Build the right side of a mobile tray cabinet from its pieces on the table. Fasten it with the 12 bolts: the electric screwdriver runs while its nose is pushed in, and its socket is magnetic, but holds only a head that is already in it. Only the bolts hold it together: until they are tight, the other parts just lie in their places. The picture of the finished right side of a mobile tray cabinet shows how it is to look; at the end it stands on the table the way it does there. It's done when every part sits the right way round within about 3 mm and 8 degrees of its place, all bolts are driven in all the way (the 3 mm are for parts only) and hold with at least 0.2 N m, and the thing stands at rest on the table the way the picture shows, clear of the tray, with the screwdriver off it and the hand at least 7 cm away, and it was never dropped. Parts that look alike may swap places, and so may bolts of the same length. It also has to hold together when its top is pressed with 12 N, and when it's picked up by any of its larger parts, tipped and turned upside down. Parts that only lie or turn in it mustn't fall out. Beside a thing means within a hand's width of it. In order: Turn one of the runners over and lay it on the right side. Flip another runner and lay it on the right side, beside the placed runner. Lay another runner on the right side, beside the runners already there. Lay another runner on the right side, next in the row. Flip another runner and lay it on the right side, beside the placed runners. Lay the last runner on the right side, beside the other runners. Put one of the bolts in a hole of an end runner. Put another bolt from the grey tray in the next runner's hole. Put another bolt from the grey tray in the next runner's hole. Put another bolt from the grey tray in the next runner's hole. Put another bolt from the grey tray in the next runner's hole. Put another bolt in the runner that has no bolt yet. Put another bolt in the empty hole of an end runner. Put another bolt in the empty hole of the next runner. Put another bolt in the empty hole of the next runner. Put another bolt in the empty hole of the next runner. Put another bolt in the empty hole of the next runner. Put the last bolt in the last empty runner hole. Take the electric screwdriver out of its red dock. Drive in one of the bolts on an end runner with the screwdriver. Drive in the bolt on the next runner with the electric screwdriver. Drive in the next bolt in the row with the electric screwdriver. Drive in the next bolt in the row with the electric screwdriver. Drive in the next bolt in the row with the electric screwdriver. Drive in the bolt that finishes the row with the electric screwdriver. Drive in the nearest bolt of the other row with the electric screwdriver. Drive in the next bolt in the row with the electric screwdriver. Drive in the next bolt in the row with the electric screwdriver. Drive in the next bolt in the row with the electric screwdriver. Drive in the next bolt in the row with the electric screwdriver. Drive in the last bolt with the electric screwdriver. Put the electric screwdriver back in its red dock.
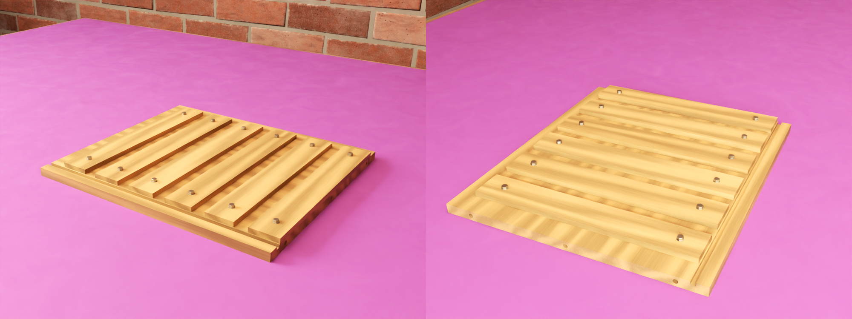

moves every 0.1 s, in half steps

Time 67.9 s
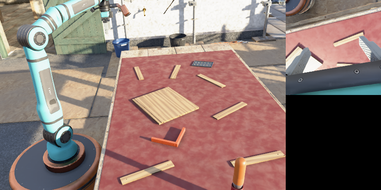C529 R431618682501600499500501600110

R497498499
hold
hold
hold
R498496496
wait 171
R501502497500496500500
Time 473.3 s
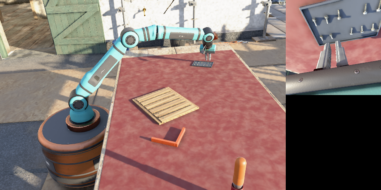C529 R608700723513594531407501536012

R495504489547498481500
R496502491548500481500
R497504495548500481500
R497504495547500481500
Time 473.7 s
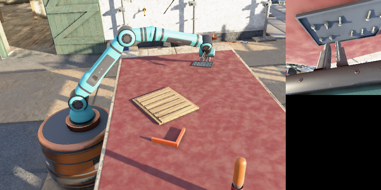C529 R607701722522580556406500535012

R497504495543500483500
R499504494534502488500
R500506496524502490500
R497508499
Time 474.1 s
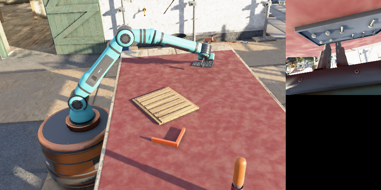C529 R607702721527565571407500536012

R497510499
R497508499
R497506499
hold
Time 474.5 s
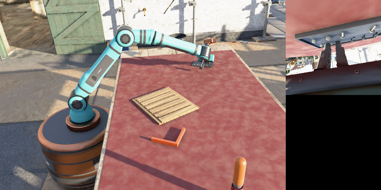C529 R607704721528563573407501536012

hold
hold
hold
R498500501500500500488
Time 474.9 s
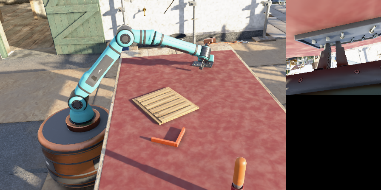C529 R606704721528563573407501536012

hold
hold
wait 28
R496496497
R494486492
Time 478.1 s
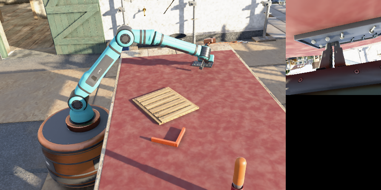C529 R606704721528563573407500536006

R486474480496498502500
R469458460495498503500
R450452435490498503500
R435456414487498504500
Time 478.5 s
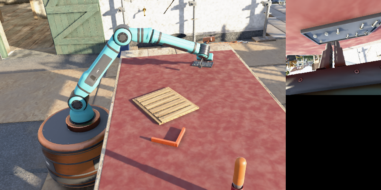C529 R602699714527565571406501535006

R425464397483498506500
R419472386481498507500
R415478377482498509500
R410482372479498508500
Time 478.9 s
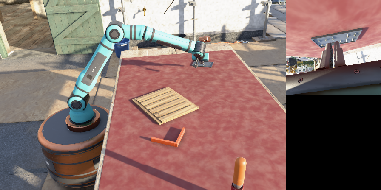C529 R590695697524572565406501534006

R407486370479496508500
R402490368479496508500
R402490368479496508500
R404490369479498508500
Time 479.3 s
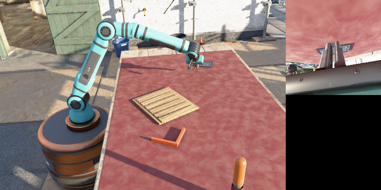C529 R575693676520579558405501532006

R410494371479498508500
R410496372479498508500
R413498373479498508500
R410496375479498508500
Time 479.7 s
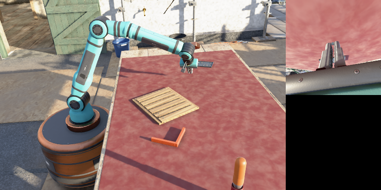C529 R562693656517585549405501532006

R409494378479496508500
R408494376479496508500
R410496375479496508500
R409502373479498508500
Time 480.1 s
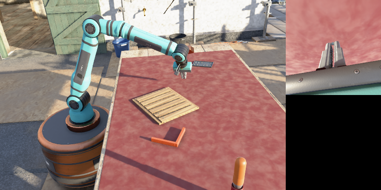C529 R548692637513591540405500530006

R410504371479498508500
R409502373479498508500
R409502378478498506500
R402500379478498506500
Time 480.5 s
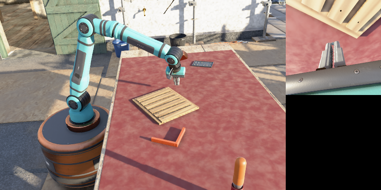C529 R535693617509595531404500529006

R397500377478498506500
R398500374479498508500
R401498372479496508500
R406500368479496508500
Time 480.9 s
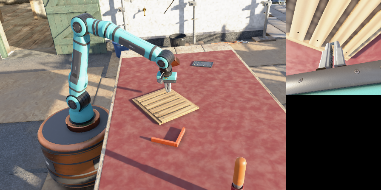C529 R519693598506598521404500527006

R410500368478496506500
R414502375478498506500
R417504385478498506500
R420512397480498505500
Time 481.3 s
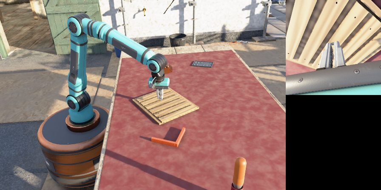C529 R506694578503599511403500526006

R429518410485498505500
R446520435488498504500
R466518459
R482512478
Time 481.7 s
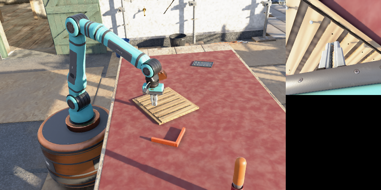C529 R499697568501600505403500525006

R492506488
hold
hold
hold
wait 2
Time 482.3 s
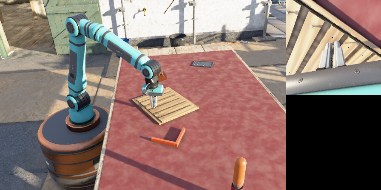C529 R498698567501600505403500525006

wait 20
R497498499
R496502493
R495506489
R493508490
R494508492
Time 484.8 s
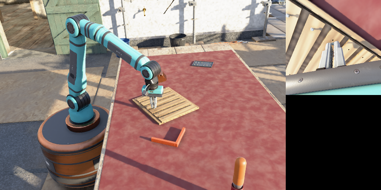C529 R497699565501600505403500525006

R495506498
hold
R497500499
R497500499494500501500
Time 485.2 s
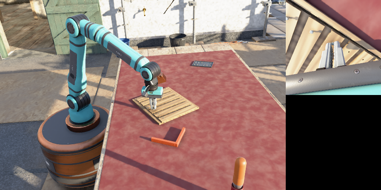C529 R497700565501600505403500525006

R498500501485500505500
R499502503473500509500
R500502504463500511500
R500502504456500510500
